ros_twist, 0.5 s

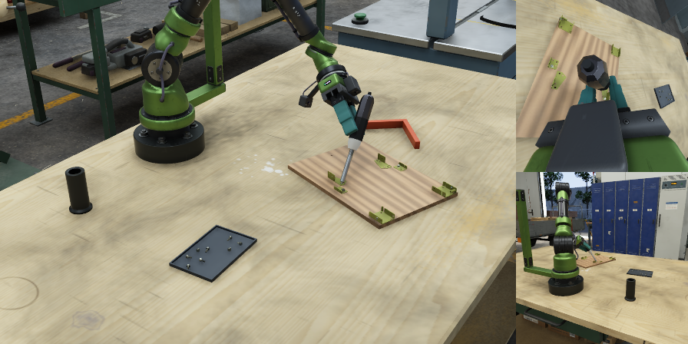R 426 136 866, 68 -45 -58, -4 -81 58, 28. Camera 1064 -1059 1503, -53 70 -48, 80 59 -2

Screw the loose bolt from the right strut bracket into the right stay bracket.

twist: {linear: {x: 0.002, y: -0.021, z: 0.015}, angular: {x: 0.20, y: 0.02, z: 0.00}}
gripper: {position: 0.000}
